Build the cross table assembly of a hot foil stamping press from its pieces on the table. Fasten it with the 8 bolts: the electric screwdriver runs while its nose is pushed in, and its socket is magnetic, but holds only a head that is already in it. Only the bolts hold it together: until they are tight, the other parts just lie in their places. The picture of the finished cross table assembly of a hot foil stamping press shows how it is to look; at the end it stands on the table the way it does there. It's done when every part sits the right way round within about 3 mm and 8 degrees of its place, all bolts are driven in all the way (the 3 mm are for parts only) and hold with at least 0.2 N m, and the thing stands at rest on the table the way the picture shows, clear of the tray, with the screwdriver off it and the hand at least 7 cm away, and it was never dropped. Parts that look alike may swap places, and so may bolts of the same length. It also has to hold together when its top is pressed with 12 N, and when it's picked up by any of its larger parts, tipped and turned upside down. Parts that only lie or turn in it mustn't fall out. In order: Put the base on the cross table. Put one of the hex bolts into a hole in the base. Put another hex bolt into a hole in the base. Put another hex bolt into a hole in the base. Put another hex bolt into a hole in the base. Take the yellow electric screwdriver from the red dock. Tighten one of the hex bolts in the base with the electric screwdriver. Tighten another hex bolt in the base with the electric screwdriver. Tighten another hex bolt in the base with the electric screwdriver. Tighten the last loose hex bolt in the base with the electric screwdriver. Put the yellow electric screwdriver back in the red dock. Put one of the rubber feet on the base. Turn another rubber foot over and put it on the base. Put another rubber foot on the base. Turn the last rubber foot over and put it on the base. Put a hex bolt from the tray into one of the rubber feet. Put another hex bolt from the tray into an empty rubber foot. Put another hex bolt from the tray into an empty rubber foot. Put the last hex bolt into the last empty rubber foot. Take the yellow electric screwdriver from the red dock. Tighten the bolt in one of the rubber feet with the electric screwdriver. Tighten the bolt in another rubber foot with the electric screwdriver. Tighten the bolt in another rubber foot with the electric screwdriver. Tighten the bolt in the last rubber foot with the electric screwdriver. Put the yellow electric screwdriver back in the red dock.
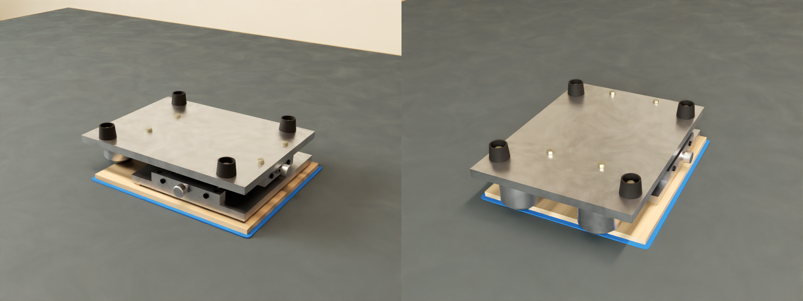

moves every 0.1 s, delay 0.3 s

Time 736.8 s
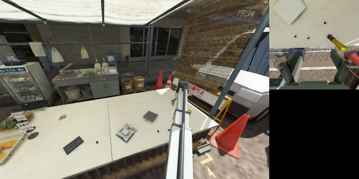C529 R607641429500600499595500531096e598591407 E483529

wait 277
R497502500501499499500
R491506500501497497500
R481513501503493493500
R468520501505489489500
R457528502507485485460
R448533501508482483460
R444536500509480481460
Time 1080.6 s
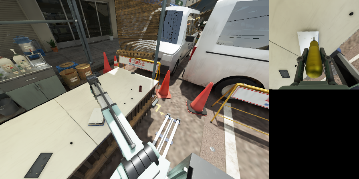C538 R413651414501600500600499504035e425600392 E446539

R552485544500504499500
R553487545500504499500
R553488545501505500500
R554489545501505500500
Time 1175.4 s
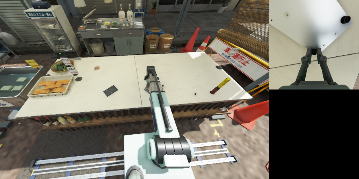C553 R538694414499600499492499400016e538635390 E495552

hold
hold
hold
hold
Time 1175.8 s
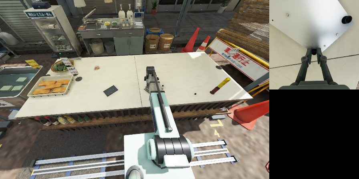C553 R538694414500600501492501400016e538635389 E495552

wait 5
R500501500
R500503500
hold
hold
R500501500
hold
hold
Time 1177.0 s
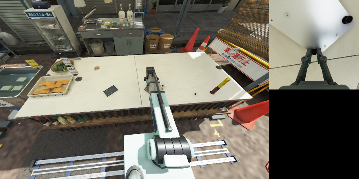C553 R538695414500600501492501400016e538636389 E495552

hold
hold
hold
hold
hold
hold
R500501500500500500515
R500501500500500500511
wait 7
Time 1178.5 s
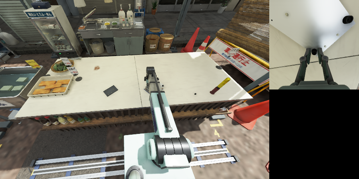C553 R538695414500600501492501400027e538636389 E495552

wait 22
R500497501
R501493500
R507485499500501502500
R516477497501501504503
R531475495502502508500
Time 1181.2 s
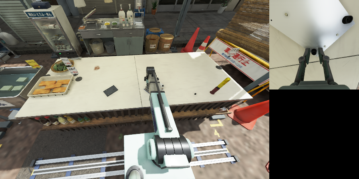C553 R538695415500600501492501400027e538635389 E495552

R546478493503503510500
R557484491503504513500
R563490489504504514500
R565494488504504515500
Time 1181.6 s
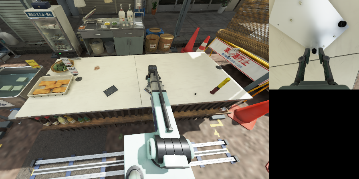C553 R546688413493600502490502401030e548630387 E495552

R567496488504504515500
R568497489504504515500
R568498490504504515500
R567499490504504514500
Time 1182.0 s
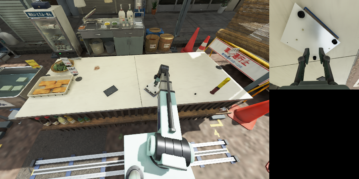C553 R566685410478597507485504401031e572628381 E495552

R567500490504505514500
R567501489503505514500
R568502489503505515500
R568503489504504515500
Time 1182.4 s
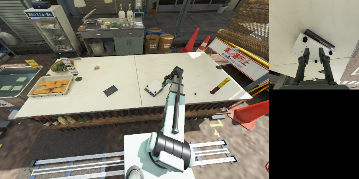C553 R587684406463592513480505402031e597631376 E495552

R569503489504504515500
R569504488504504515500
R569505489504504515500
R569506489504504514500
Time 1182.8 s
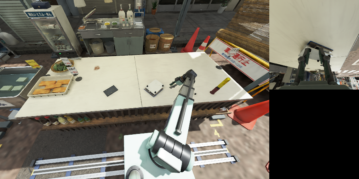C553 R606685403451585518475505403030e623635372 E495552

R569506489504504514500
R569507489503504515500
R569507489503504515500
R569508490504504515500
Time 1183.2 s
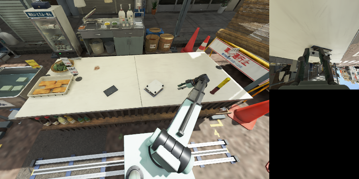C553 R628686400438575524470505405030e648642367 E495552

R569509490504505515500
R569513491504505515500
R567516491504504514500
R559521492503504513500
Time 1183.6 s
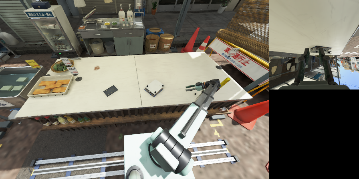C553 R652689396427561531464504407030e674650363 E495552

R549524493503503511500
R534523495502502508500
R520519497501501505500
R509513498
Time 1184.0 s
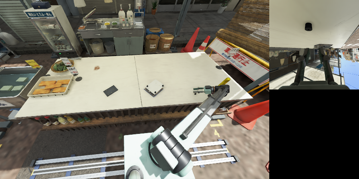C553 R672695393421549536459501409030e696662359 E495552

hold
hold
hold
hold
